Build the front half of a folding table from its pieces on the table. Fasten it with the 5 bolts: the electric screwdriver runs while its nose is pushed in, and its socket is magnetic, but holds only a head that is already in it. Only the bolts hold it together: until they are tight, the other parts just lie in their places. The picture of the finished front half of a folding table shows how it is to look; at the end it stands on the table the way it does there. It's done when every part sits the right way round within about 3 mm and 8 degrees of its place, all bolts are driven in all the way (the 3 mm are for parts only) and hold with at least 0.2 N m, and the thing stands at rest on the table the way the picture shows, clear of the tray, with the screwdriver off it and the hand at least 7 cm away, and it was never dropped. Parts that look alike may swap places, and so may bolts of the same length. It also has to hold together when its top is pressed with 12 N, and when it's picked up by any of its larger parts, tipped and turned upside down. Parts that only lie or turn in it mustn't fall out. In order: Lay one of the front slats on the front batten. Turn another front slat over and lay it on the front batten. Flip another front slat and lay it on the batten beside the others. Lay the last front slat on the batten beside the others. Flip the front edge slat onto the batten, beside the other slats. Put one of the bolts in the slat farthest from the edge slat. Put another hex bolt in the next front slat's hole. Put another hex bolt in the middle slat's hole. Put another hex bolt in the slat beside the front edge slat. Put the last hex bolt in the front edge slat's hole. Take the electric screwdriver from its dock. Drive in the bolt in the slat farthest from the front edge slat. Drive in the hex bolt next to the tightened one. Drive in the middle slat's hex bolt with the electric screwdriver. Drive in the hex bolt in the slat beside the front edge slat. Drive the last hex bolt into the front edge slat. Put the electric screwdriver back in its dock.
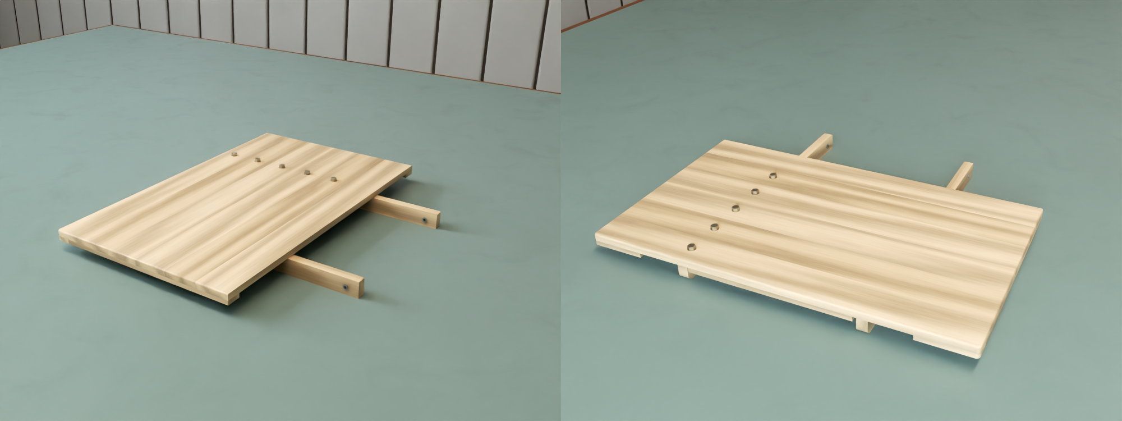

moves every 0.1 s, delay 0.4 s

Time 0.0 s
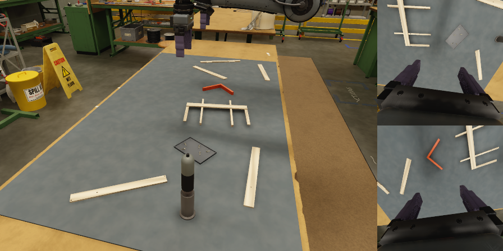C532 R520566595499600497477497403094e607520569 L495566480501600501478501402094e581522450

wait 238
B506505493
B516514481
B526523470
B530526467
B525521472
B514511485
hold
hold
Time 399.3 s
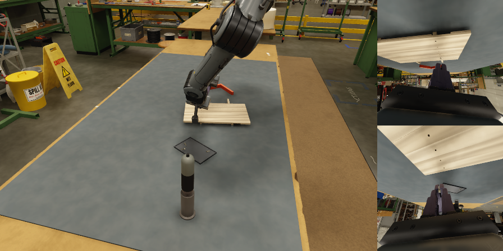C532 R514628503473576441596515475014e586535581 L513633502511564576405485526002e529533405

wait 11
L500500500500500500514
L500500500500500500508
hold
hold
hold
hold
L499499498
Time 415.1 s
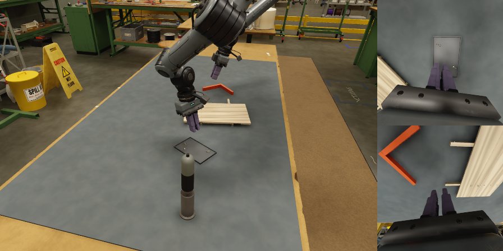C532 R534625570467594493510496401014e618520600 L506636453524596486426509434009e517528408

R501500500500500500500
hold
R500500500
hold
B499503493
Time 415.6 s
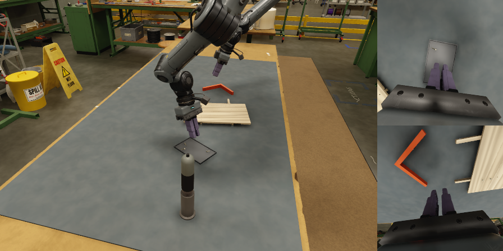C532 R535624574465594497500497400014e620519600 L506639451525594476431500428009e517529416

B498509480
B496516464
B495522450
B495527440
B494530434
L499499500 B494530433
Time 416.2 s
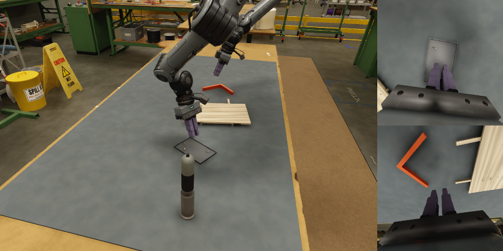C532 R539624574465594499496497400014e627519595 L505639452524594475428500431009e513529416

B494528437
B495525445
B496520456
B498513471
B499505487
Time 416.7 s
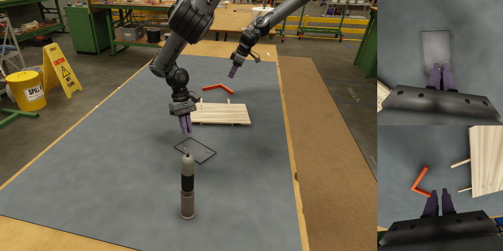C532 R560624568466594507472497404014e651519566 L498639457517594470413500450009e497529421

hold
hold
hold
hold
hold
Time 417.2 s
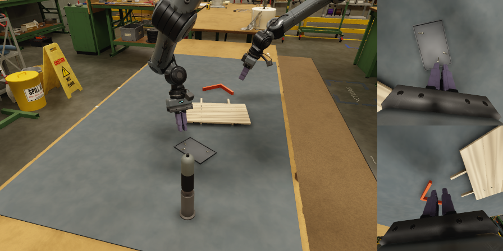C532 R570624563467594511461497408014e658519554 L494639461513594468408500461009e491529424

hold
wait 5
R500504500 L500504500
R500510500e500510500 L500510500e500510500
R500514500e501515501 L500514500e499516498
R500512500 L500512500e499514498
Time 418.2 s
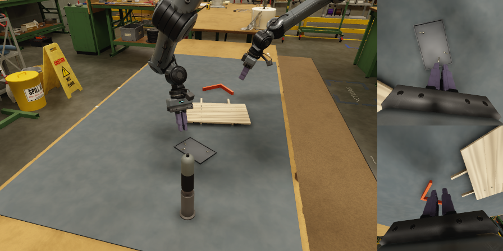C532 R570624563467594511461497408014e658519554 L495639461514594468408500461009e491529424

R500505500 L500505500
hold
L500500500
hold
hold
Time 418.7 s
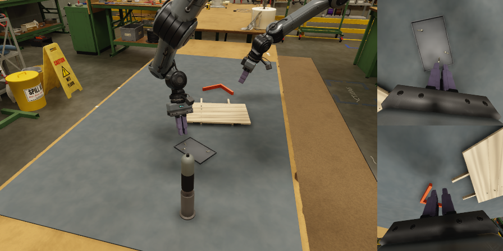C532 R570629563467594511461497408014e658525554 L495644461514594468408500461009e491534424

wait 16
L501502498
L503505495498499499500
L505508490497498499500
L507511489496498498500
L508512487496499498500
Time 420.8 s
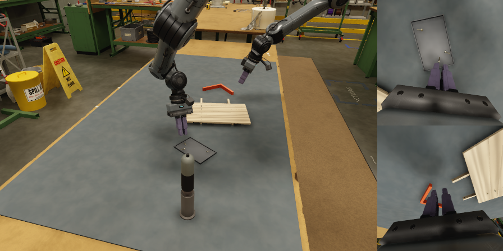C532 R570629563467594511461497408014e658525554 L495644461513594468408500461009e491534424

L507511489497499499500
L504508492498499499500
L501505496
L499504499499500500500
L500504500
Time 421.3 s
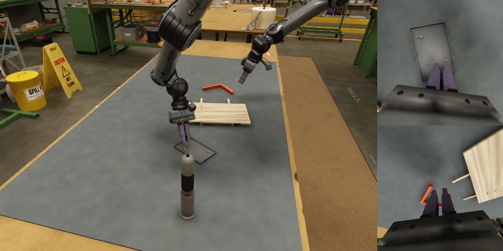C532 R570629563467594511461497408014e658525554 L498650455517591463409500458009e495536427

L501503501
L500503500
hold
hold
hold
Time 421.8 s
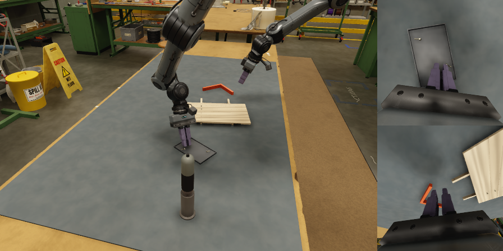C532 R570629563467594511461497408014e658525554 L499653454518590461409500458009e496537430

hold
L500502500
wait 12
L500501500
L500500500500500501491
hold
hold
hold
hold
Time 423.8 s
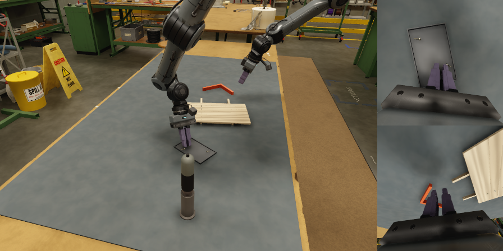C532 R570629563467594511461497408014e658525554 L499653454518590461409500458009e496537430

L500498500
L500496500
L500490499
L501484499
L501487500
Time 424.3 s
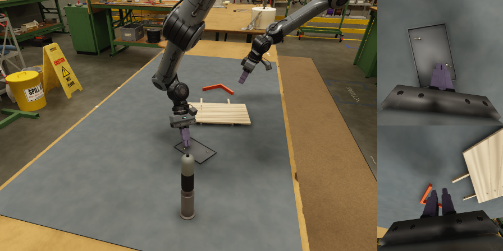C532 R570629563467594511461497408014e658524554 L499653454517590461409499458002e496537430

hold
hold
L500500500
hold
hold
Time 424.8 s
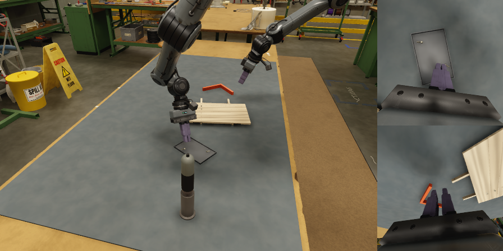C532 R570629563467594511461497408014e658524554 L499647454517591461409499458002e494536425

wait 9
R499499499500499500500 L500499501
R495498495499494499500 L502495504501500500500
R489497489499488499500 L505490509502500499500
R481495481498479499500 L507487516505502499500
R476493473497471498500 L509487523510504499500
R473492470496467500500 L511491527516507499500
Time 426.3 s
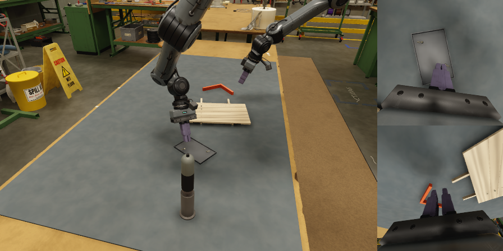C532 R570629562467594510463497407014e658525554 L499647454517591461409499458002e494536425

R471492467496466502500 L511495527520509498500
R471493467496465503500 L512497528522510499500
R470493469496465505500 L512496529524510500500
R472492469495466508500 L513496530524511501500
R473491466495467510500 L512496529524511502500
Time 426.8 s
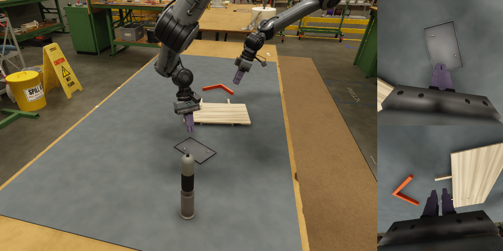C532 R557626550468594489511493401014e647528559 L504641465516596478406508466002e491535416

R473490468496468511500 L512496529524510503500e497495479
R471490470496468513500 L511495528524510504500
R471490471495469515500 L510495529524510506500
R474492471496472515500 L512495529524510507500
R478498474497478513500 L512494528524509507500
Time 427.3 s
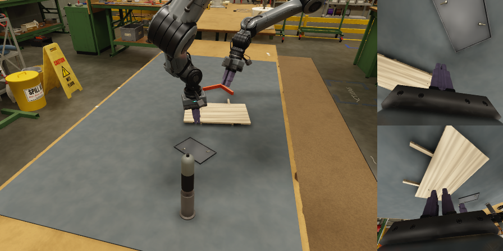C532 R542621531471588462571493430014e629532562 L511638481514597518402516492002e490533402

R482504477497484510500 L512494527524509508500
R486511481498492506500 L510493526522508509500
R491515485 L509493524520506509500
R494512489 L507495518515504507500
R496507493500500500500 L505497511510503504500
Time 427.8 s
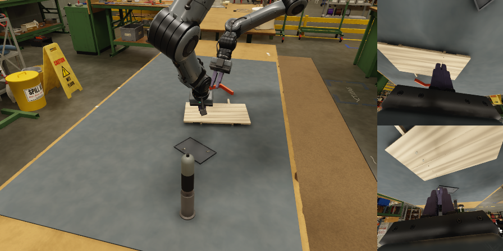C532 R527618516474577442596512474014e612534560 L517635496511582556401503515002e494535398

L502499505505502502500
hold
hold
L500500500
hold
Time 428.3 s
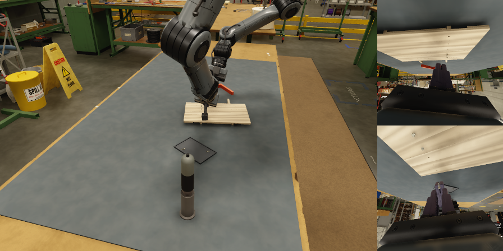C532 R523624509475575439596515478014e607537556 L521633505509564576404485523002e499538400

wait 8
R500503499
R499507498
R498508497
R498507496
R498505496
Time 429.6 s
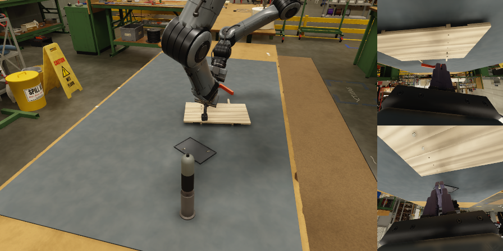C532 R523624509474575440596515478014e607536556 L521633505509564576404485523002e499538400

R499504497
hold
hold
R500500500500500500486
hold
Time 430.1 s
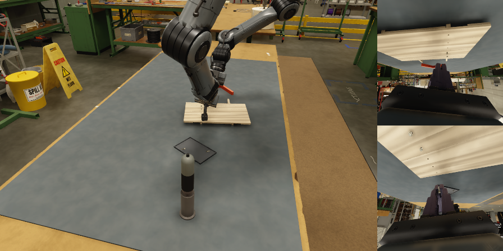C532 R522628507474575439596515478014e605538554 L521633505509564576404485523002e499538400

hold
hold
hold
hold
hold
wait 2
